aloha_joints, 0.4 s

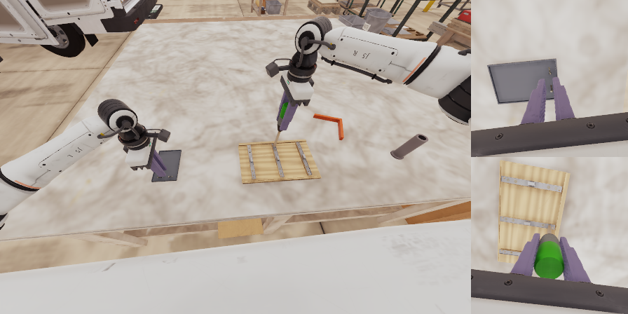R joints 89 37 -89 80 -90 89 -47, 545 -219 160, 1 2 -100, 100 -1 1, 37. L joints 51 44 -59 101 -116 97 139, 454 231 52, 0 0 -100, -100 -1 0, 14. Torso joints 359. Base. Camera 142 -8 556, 56 -6 -82, -11 -99 0
[0.896, 0.766, -1.031, 1.766, -2.025, 1.686, 2.428, 0.11, 1.555, 0.652, -1.558, 1.393, -1.571, 1.553, -0.814, 0.29, 0.359, 0.000, 0.000, 0.000]

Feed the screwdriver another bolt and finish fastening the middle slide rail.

[0.896, 0.765, -1.031, 1.766, -2.025, 1.687, 2.428, 0.11, 1.543, 0.651, -1.561, 1.390, -1.574, 1.543, -0.817, 0.21, 0.359, 0.000, 0.000, 0.000]
